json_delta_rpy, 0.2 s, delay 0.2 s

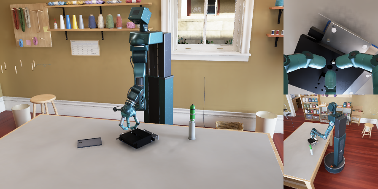R 419 232 845, 1 0 -100, -100 9 -1, 19, tips 0 -18 137, 16 9 137, -15 9 136. Base. Camera 1427 1352 1548, -68 -67 -30, -70 71 -3

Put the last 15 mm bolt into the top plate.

{"arm": {"position": {"x": 29.3, "y": -28.4, "z": -1.2}, "rotation": {"roll": -0.2, "pitch": -1.6, "yaw": -6.7}}}
